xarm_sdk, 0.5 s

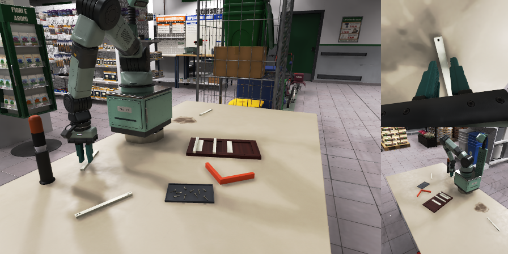R -26 -353 27, 0 -1 -100, -91 -42 0, 22. Camera 701 -980 450, -39 86 -32, 91 41 0
arm.set_servo_cartesian([-26.0, -352.5, 27.3, -180.0, -0.3, -65.0])
arm.set_gripper_position(203)

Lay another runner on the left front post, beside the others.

arm.set_servo_cartesian([-25.2, -352.5, 19.7, -179.9, -0.4, -64.5])
arm.set_gripper_position(239)
